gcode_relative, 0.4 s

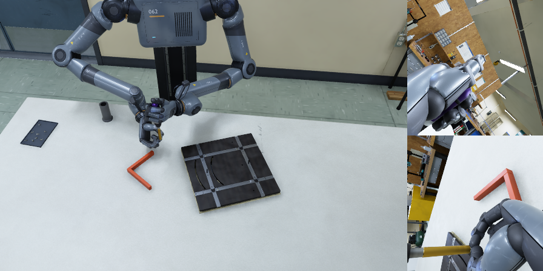R 491 -64 90, 59 80 6, 68 -46 -57, 0, tips 17 39 107, 24 50 109, 6 44 68, -13 42 60. L 481 -120 273, -4 -97 26, -98 -1 -22, 0, tips 69 -94 79, 25 -47 84, 6 -36 73, -13 -37 73. Base. Camera 1411 43 1087, -69 5 -73, 7 100 0

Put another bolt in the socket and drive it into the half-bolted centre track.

T2 G91 G1 X-1.9 Y0.7 Z-0.2
